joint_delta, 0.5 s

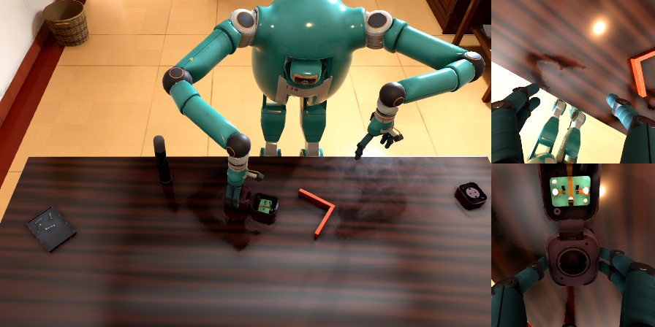R joints 89 62 -71 89 -96 82 -118, 550 -244 814, 1 -3 -100, 97 -26 1, 69, tips 0 -43 145, 12 43 147, -12 43 147. L joints 92 73 -63 119 -87 91 9, 435 203 912, 1 0 -100, 51 -86 1, 101, tips 0 60 146, 12 -58 147, -12 -58 147. Torso joints 423. Base. Camera 1345 -216 1935, -64 0 -77, -1 100 1

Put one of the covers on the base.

R499499500499500499500512t500493500i500505500m500505500 L500500500500500500500501t500500500i500500500m500500500 B500500500
